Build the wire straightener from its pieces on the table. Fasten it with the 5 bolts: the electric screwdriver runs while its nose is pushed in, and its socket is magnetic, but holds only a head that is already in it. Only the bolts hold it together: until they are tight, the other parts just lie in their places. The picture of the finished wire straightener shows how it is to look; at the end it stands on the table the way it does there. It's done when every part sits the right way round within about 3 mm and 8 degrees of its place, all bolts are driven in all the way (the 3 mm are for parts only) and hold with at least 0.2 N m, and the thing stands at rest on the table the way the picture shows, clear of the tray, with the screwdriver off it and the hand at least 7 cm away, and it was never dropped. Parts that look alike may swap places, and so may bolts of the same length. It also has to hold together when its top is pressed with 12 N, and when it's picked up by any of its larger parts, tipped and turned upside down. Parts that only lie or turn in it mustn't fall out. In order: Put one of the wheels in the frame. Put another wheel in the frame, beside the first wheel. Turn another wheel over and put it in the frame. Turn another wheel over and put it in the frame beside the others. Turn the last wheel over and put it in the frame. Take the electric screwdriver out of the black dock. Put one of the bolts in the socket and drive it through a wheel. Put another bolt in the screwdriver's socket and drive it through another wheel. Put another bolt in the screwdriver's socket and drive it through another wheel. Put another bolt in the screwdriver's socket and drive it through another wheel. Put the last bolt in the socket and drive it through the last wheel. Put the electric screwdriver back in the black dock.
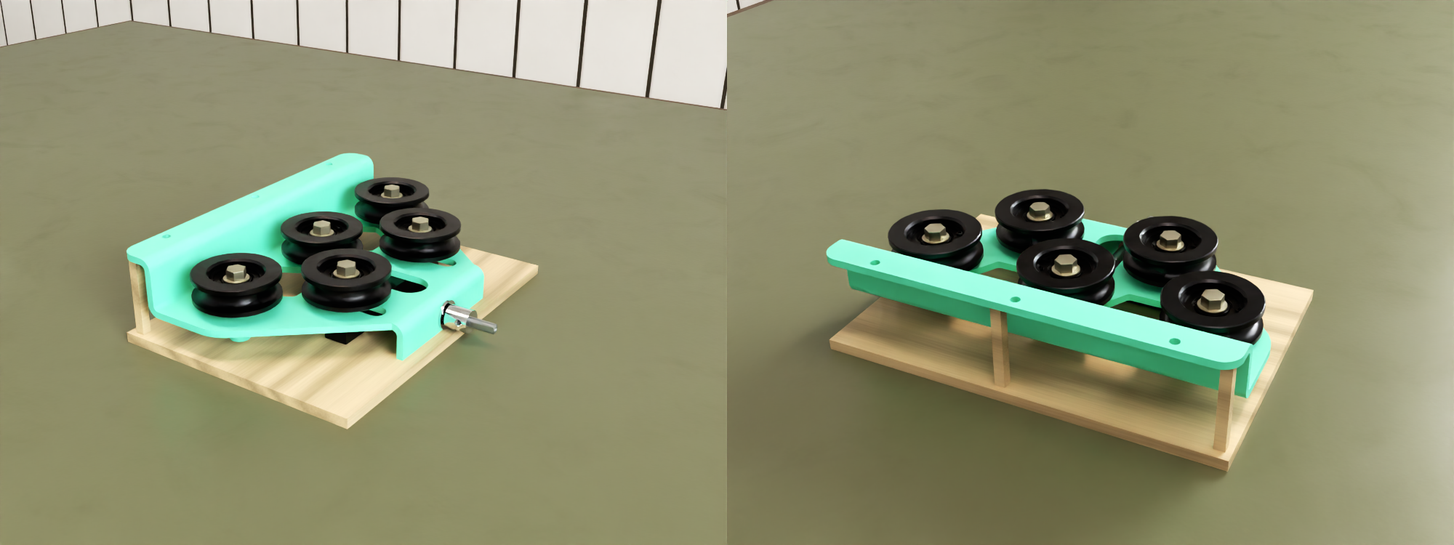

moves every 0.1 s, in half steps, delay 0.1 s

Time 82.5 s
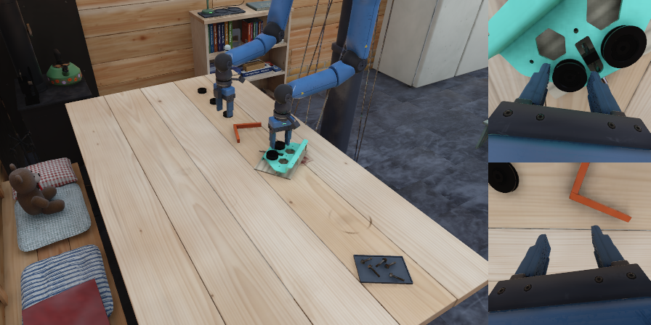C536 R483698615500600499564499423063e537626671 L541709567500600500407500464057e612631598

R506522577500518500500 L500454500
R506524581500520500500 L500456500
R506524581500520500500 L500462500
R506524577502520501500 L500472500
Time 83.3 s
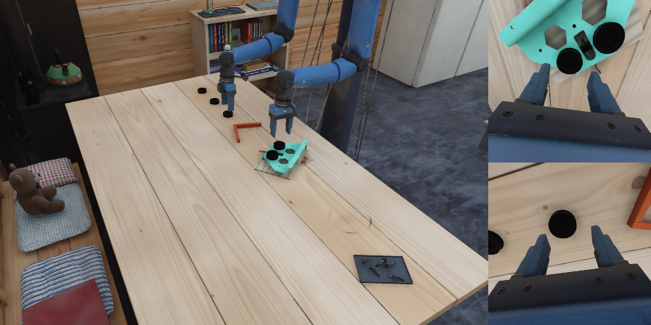C536 R485708646500600499542499409063e550630687 L541696567500600500407500464057e614631599

R501502509502502501500 L500500500
hold
hold
hold
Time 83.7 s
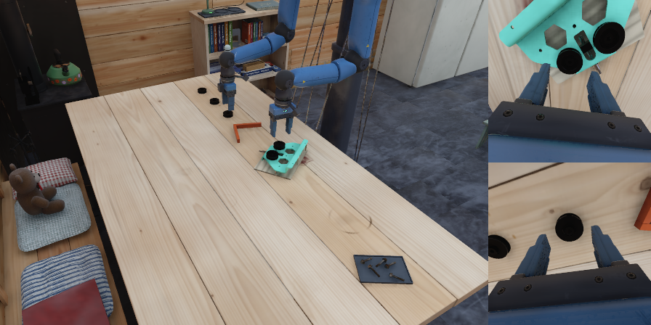C536 R485708648500600500541500409063e552631688 L541696567500600500407500464057e614631599

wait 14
R500500500
R497508501
R497520501
R499532502
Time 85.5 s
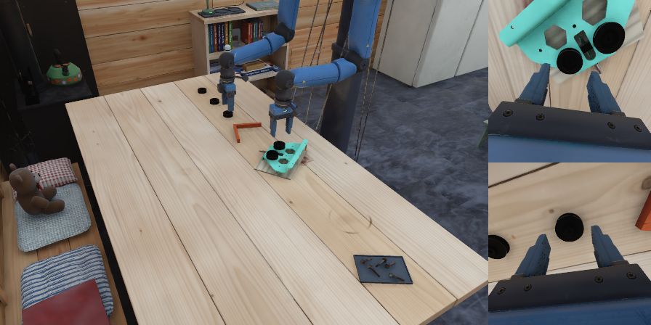C536 R485710648500600500541500409063e551631688 L541696567500600500407500464057e614631599

R500536500
R500532500
R500522500
R500514500
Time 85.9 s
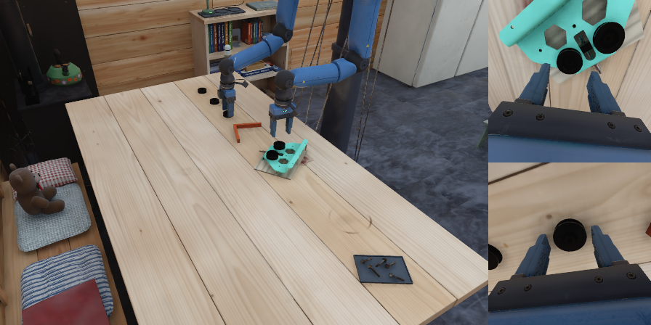C536 R485717648500600500541500409063e549630686 L541696567500600500407500464057e614631599

R500510500
R501506503
hold
hold
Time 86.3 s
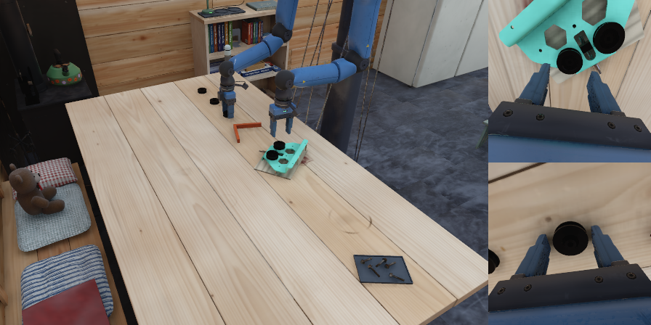C536 R485719648500600500541500409063e548630686 L541696567500600500407500464057e614631599

R500500500500500500477
hold
hold
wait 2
R500498500
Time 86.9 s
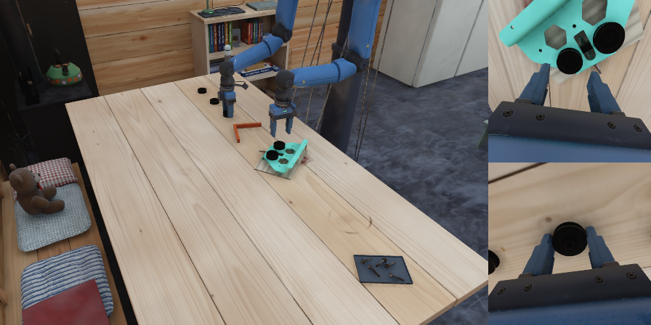C536 R485719648500600500541500409049e548630686 L541696567500600500407500464057e614631599

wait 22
R500496500 L500498500500500500506
R500484500 L497496503506498502500
R503470499 L491494507512496502500
R503448497496500499500 L484492513518494503500
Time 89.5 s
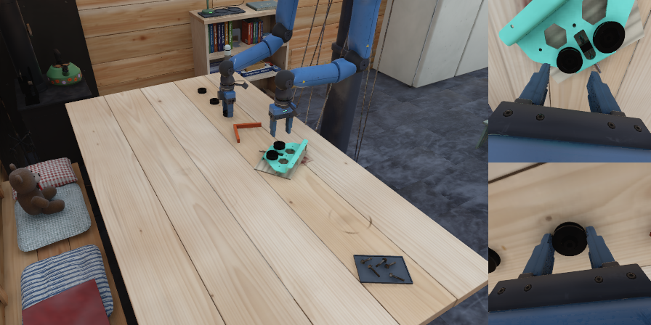C536 R484718648500600500541500409049e549630686 L541696567499600502407500463063e614631599

R503432492493502495500 L478492520526492503500
R506438477484504486500 L470490523536488507500
R515454461475508476500 L464486527544486508500
R515464448466510470500 L457482531552484509500
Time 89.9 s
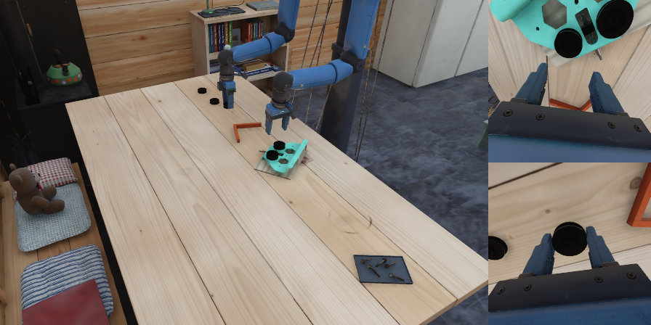C536 R486705646505600493539491408049e551631688 L536694571495598521409505458063e609631596

R516468440459510466500 L451478535557482508500
R517466436456512462500 L451474535559480509500
R520464435457512461500 L451472535558480511500
R522464436456512462500 L451468533560480511500
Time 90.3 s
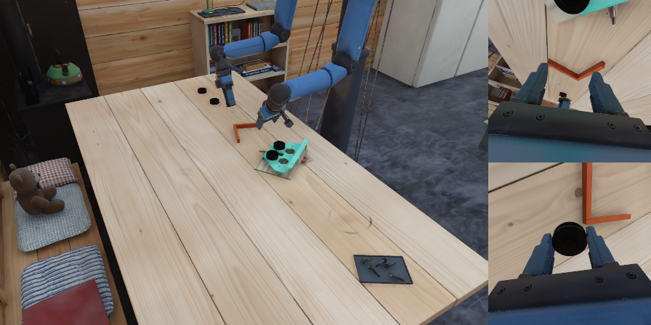C536 R490698633528589464525457413049e545630686 L525689579483580558415518450063e600630590

R522462436454514462500 L452466531560480510500
R520460435454514462500 L452468531558482511500
R515458435454512462500 L451470529556482510500
R515458437456512462500 L455472524552482509500
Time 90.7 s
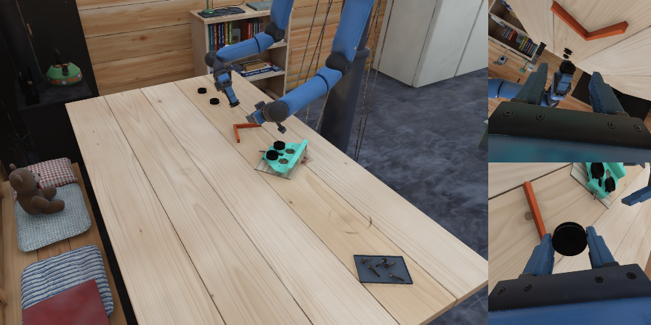C536 R495689619545561435500427432049e539629684 L514682586467545583420534450063e592628583

R513460443458514463500 L461476520546484508500
R510464450461512466500 L468480516538486508500
R510468457466510470500 L476484512528490504500
R506472466474508478500 L483488511520494503500
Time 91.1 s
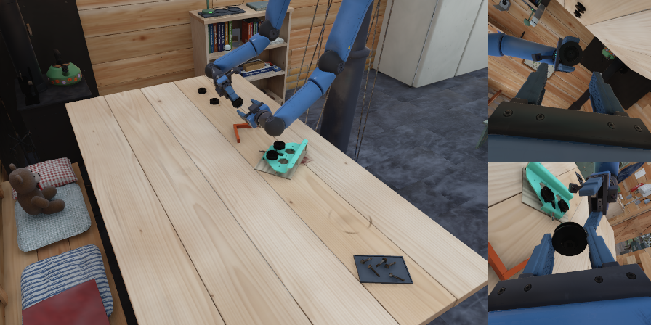C536 R498681606551524417473413458049e532627681 L505677590455511588424546455063e584625578

R503478474479508482500 L491492507512496502500
R503484482485506488500 L497496503506498500500
R502490490490502492500
R501494496
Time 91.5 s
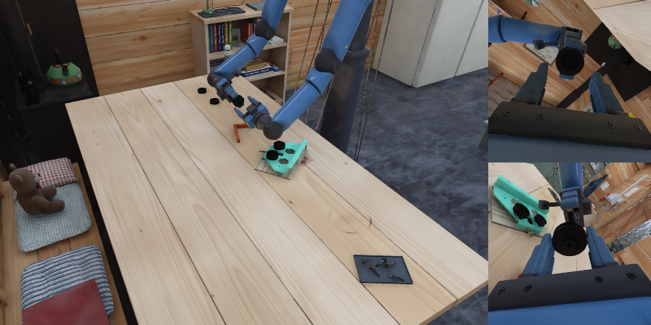C536 R499676600548502412458413475049e528625677 L502675591451500587424550458063e581624576

hold
hold
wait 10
L501500503
L498500512
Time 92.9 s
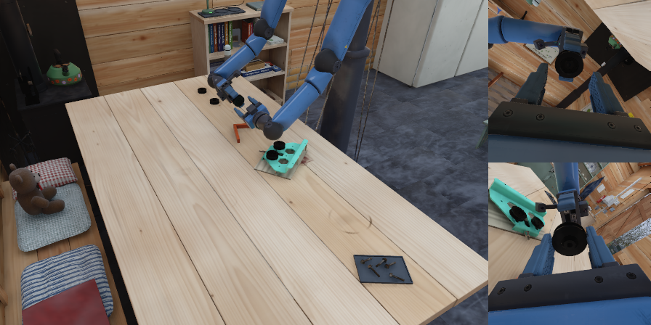C536 R499675599548500412457413476049e526624677 L503675591452500587424550458063e581624576

L492498521
L488498526
L487498529
L486500527
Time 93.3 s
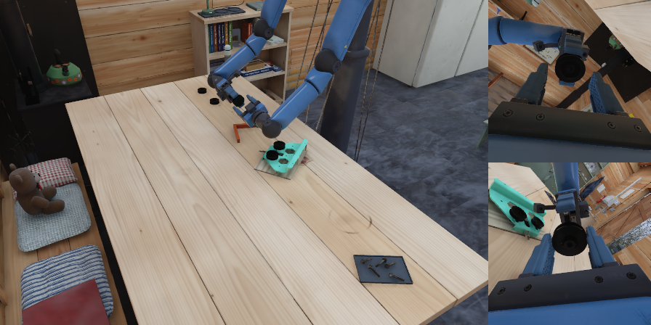C536 R499675599548500412457413476049e526624677 L501675595452500588424550458063e581624578

L487500525
L488498521
L491498518
L496498511
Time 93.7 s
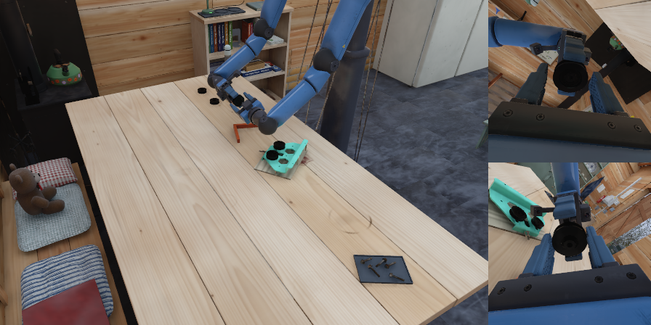C536 R499675599548500412457413476049e526624677 L498675601452500587424550458063e580625580

hold
hold
L503500499500500500477
hold
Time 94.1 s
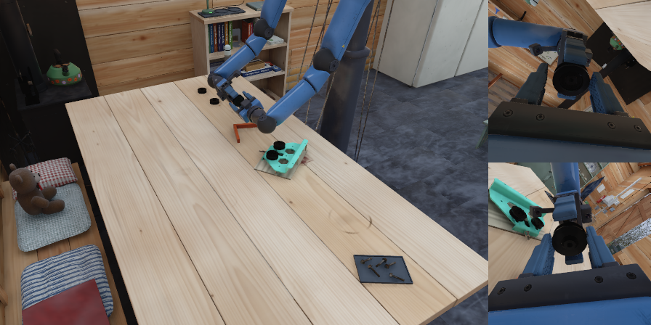C536 R499675599548500412457413476049e526624677 L497675602452500587424550458063e580625581

L500500500
hold
hold
hold
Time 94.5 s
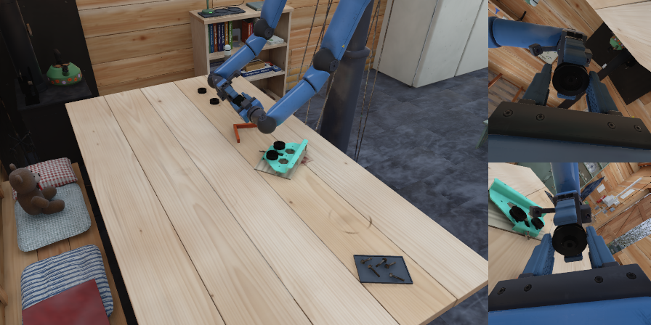C536 R499675599548500412457413476049e526624677 L497675602451501587425550458049e580625581

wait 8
R498500499500502500515
hold
hold
hold
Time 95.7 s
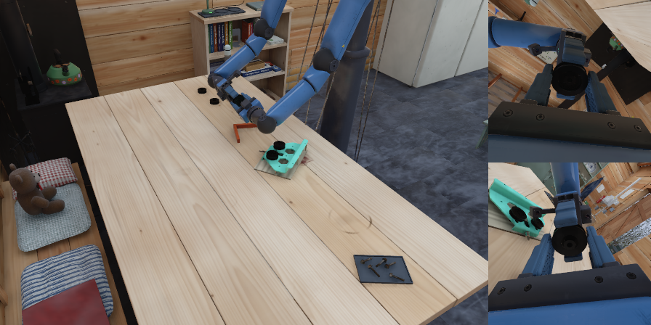C536 R499675599548500412456413477058e527624677 L497675602452501588424550458049e580625581

R502500501
hold
hold
hold
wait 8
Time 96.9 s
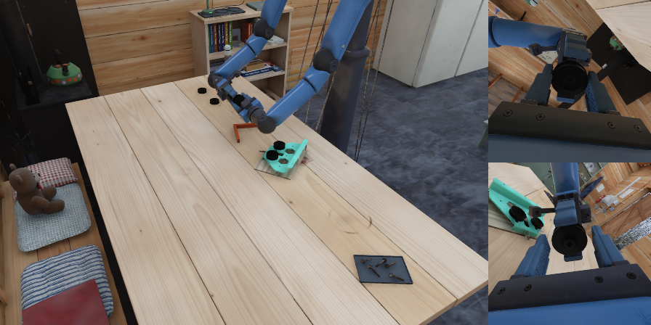C536 R499675599548500412456413477064e527625677 L497675602452501588424550458049e580625581

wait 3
R493498512 L506498489
R485500529 L513500475
R476504549505498504500 L522504457494500498500
R470510564511498506500 L530508443486500493500
